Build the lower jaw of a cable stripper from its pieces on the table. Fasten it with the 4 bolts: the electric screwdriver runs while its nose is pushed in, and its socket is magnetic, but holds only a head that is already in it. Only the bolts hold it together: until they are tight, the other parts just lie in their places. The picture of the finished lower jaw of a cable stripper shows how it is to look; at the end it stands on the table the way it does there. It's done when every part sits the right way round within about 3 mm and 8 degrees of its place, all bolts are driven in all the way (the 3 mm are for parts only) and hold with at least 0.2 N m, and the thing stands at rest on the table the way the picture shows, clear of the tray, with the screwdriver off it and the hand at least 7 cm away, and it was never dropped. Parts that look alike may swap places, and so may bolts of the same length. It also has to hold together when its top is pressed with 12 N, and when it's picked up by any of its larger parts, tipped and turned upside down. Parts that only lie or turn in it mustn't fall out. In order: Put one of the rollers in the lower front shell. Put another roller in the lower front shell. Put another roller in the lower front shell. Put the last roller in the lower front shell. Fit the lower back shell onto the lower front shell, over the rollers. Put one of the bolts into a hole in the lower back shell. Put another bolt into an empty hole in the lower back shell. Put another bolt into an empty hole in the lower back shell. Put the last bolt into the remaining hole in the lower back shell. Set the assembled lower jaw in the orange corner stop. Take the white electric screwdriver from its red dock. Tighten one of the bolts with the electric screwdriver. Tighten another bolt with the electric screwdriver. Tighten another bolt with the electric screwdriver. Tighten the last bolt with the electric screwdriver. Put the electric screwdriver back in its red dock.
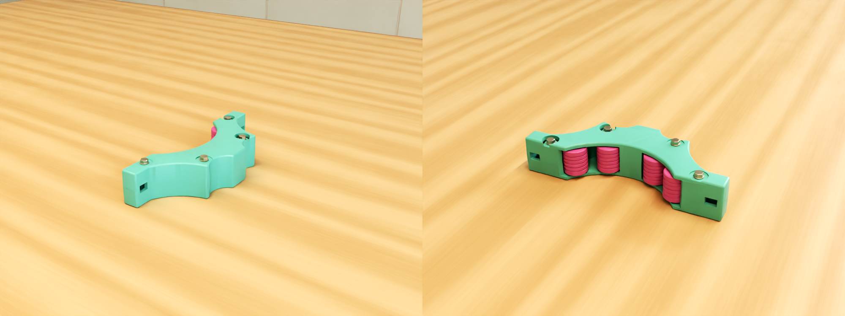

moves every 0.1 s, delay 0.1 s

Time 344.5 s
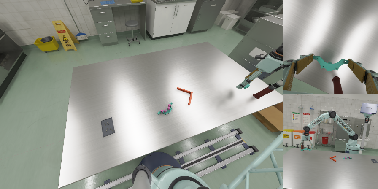C555 R706646380500600499579501562148e635499307 E538556

B463525500
B459527500
B456530500
B452533500
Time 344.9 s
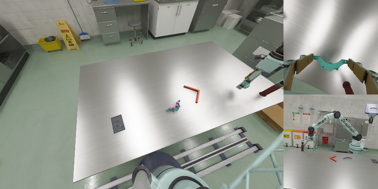C555 R706646380500600499579501562148e634499306 E538556

B448534499
B446536499
B444538500
B442539500
